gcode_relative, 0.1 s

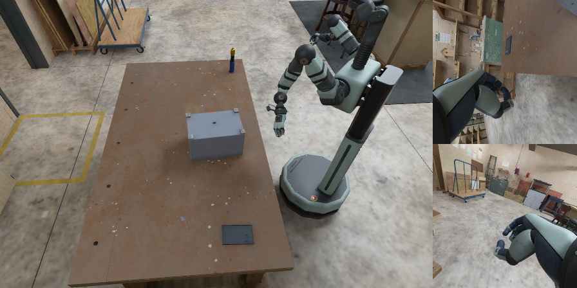R 523 -479 237, 52 27 -81, 68 -71 20, 5, tips 14 26 91, 15 52 92, 5 36 62, -8 34 55. L 187 459 195, -44 -4 -89, 24 -97 -8, 0, tips 15 -34 90, 16 -44 91, 6 -36 58, -9 -34 52. Base. Camera -206 1443 1251, 44 -50 -75, -76 -66 0

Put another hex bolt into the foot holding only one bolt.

T1 G91 G1 X0.0 Y0.0 Z0.0 A0.0 B0.0 C0.0 S4.8
T2 G91 G1 X8.5 Y-5.7 Z6.2 A0.3 B1.4 C-3.7 S0.4
